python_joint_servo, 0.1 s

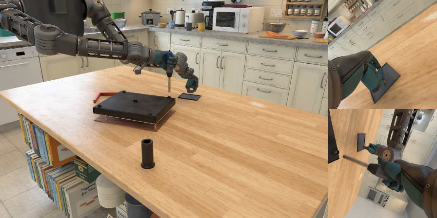R joints 70 -4 -87 51 -61 11 51, 675 249 227, 85 41 -32, -44 90 -3, 0, tips 65 96 78, 21 32 75, 5 29 62, -11 31 64. L joints 32 12 -2 63 -25 -92 85, 600 451 30, 1 0 -100, 2 -100 0, 0, tips 18 -41 105, 19 -53 107, 7 -45 63, -10 -44 56. Torso joints 364. Base. Camera 1432 -708 521, -62 69 -38, 75 67 -1
right.servo_j([1.228, -0.075, -1.516, 0.891, -1.062, 0.188, 0.896])
right.gripper.move(0.000)
right.move_thumb(0.065, 0.096, 0.078)
right.move_index(0.021, 0.032, 0.075)
right.move_middle(0.005, 0.029, 0.062)
right.move_ring(-0.011, 0.031, 0.064)
left.servo_j([0.562, 0.216, -0.036, 1.092, -0.442, -1.610, 1.488])
left.gripper.move(0.000)
left.move_thumb(0.018, -0.041, 0.105)
left.move_index(0.019, -0.053, 0.107)
left.move_middle(0.007, -0.045, 0.063)
left.move_ring(-0.010, -0.044, 0.056)
torso.move(0.364)
base.move(0.000, 0.000, 0.000)

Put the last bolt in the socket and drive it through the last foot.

right.servo_j([1.234, -0.076, -1.524, 0.891, -1.061, 0.188, 0.907])
right.move_thumb(0.065, 0.096, 0.080)
right.move_index(0.021, 0.032, 0.070)
right.move_middle(0.005, 0.032, 0.058)
right.move_ring(-0.011, 0.033, 0.060)
left.servo_j([0.405, 0.230, -0.059, 1.350, -0.412, -1.646, 1.377])
left.move_thumb(0.018, -0.044, 0.104)
left.move_index(0.020, -0.047, 0.103)
left.move_ring(-0.010, -0.043, 0.056)
